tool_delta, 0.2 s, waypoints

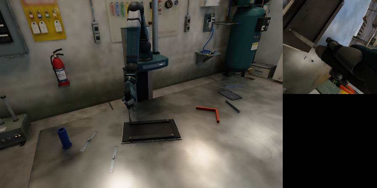R -134 431 689, -71 48 -52, 69 33 -64, 0, tips 66 96 78, 21 32 73, 5 34 71. Base. Camera 600, -2 47 88, 100 5 0

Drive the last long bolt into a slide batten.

R500501499500500500500t498500502i500501494m500503492 B500500500
